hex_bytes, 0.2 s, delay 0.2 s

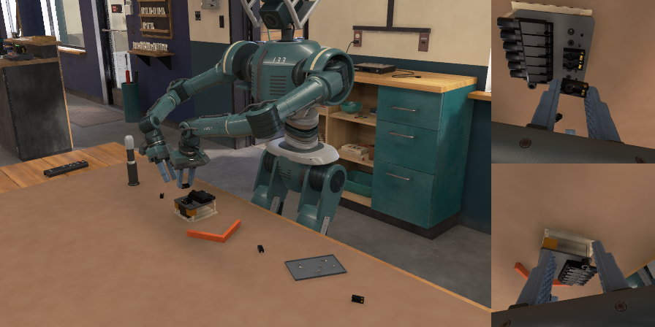R -289 617 1639, 35 88 -31, 37 18 91, 43. L -223 599 1534, -18 97 17, -84 -7 -54, 28. Base. Camera 722, -1 33 94, 100 3 0

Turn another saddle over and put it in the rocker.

8E489F81F7599176CB9B67CB80789C8238F2770FFF800800800
